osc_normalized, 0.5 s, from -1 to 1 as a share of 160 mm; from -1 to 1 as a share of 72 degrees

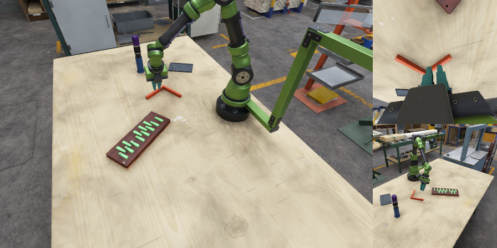R 314 -211 855, -3 -31 -95, 99 -11 0, 12. Camera 520 583 1430, -29 -63 -72, -91 41 1

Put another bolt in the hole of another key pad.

[-0.528, -0.474, -0.039, -0.140, 0.027, -0.043, 0.74]
